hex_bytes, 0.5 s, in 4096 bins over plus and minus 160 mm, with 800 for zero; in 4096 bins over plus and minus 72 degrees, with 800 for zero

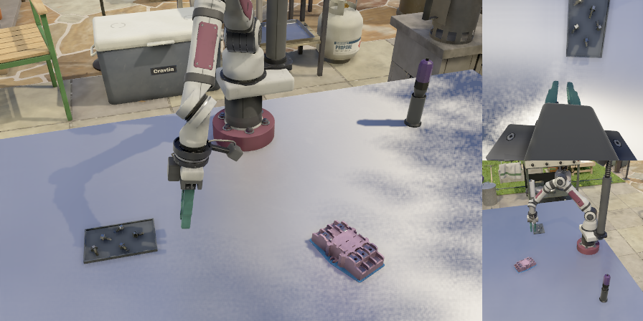R -118 661 704, -15 99 -8, -17 6 98, 17. Camera 744, -1 59 80, 100 1 0

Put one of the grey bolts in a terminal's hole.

D008C098E84584C59CCA5
